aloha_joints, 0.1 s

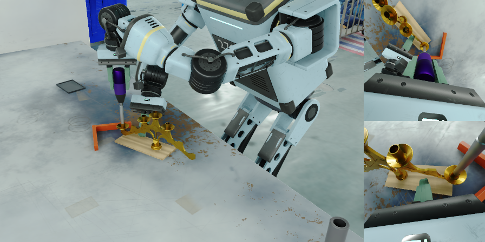R joints 63 22 -58 113 24 -68 26, 502 11 787, 52 48 -71, 67 -74 0, 0. L joints 105 -3 -58 70 63 -114 -56, 548 -34 950, 0 0 -100, 87 -50 0, 36. Torso joints 377. Base. Camera 1000 1012 1442, -48 -73 -48, -84 54 1
[1.839, -0.051, -1.018, 1.227, 1.106, -1.998, -0.980, 0.33, 1.103, 0.389, -1.017, 1.978, 0.419, -1.188, 0.446, 0.00, 0.377, 0.000, 0.000, 0.000]

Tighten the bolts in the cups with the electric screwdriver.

[1.835, -0.051, -1.021, 1.222, 1.104, -1.994, -0.983, 0.00, 1.103, 0.389, -1.017, 1.977, 0.419, -1.187, 0.446, 0.00, 0.377, 0.000, 0.000, 0.000]
